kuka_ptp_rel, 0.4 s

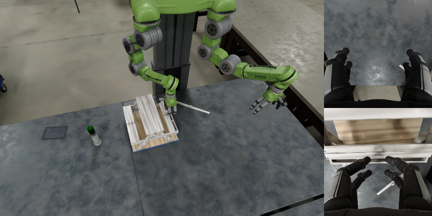R joints -29 -53 44 117 129 137 -24, 237 -107 898, 0 2 -100, -100 -3 0, 32, tips 19 -24 147, 18 24 147, -18 24 147, -18 -24 146. L joints 28 -10 82 45 71 -160 133, 460 400 1035, 0 0 -100, 0 -100 0, 126, tips 18 74 147, 18 -74 147, -18 -74 147, -18 74 147. Torso joints 777. Base. Camera 979 -366 1909, -60 16 -78, 26 97 0

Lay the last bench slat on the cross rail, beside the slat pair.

R: PTP_REL {A1 -0.06, A2 -6.29, A3 12.21, A4 -0.80, A5 -8.25, A6 10.74, A7 -8.13}
R: GRIP(32.3)
